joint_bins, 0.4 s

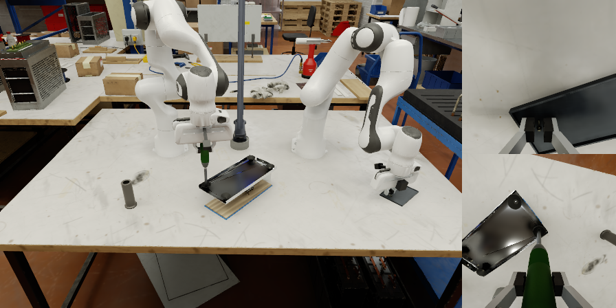R joints 21 -4 7 135 0 49 16, 498 -132 261, 0 0 -100, 19 -98 0, 31. L joints -57 25 16 144 -28 16 -176, 415 619 21, -3 -1 -100, -32 95 0, 10. Camera 1457 -22 805, -86 -1 -51, -2 100 0

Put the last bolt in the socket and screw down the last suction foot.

128 128 128 128 128 128 128 65 129 130 126 127 126 127 129 33
